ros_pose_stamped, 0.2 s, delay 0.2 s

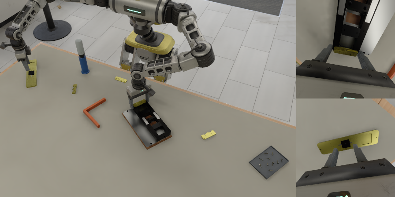R 419 -529 825, 0 0 -100, -76 -65 0, 48. L 381 156 803, 0 0 -100, 84 -55 0, 80. Base. Camera 1166 578 1799, -61 -29 -74, -43 90 0
right_pose: {position: {x: 0.4189, y: -0.5289, z: 0.8255}, orientation: {x: 0.909, y: -0.416, z: 0.002, w: 0.002}}
right_gripper: {position: 0.0478}
left_pose: {position: {x: 0.3810, y: 0.1559, z: 0.8031}, orientation: {x: -0.880, y: -0.475, z: 0.001, w: 0.000}}
left_gripper: {position: 0.0801}
base: {forward: 0.0000, left: 0.0000, turn_left: 0.000}

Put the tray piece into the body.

right_pose: {position: {x: 0.4186, y: -0.5285, z: 0.8191}, orientation: {x: 0.909, y: -0.416, z: 0.002, w: 0.002}}
left_pose: {position: {x: 0.3818, y: 0.1563, z: 0.8099}, orientation: {x: -0.880, y: -0.475, z: 0.000, w: 0.000}}
base: {forward: -0.0001, left: 0.0000, turn_left: 0.000}
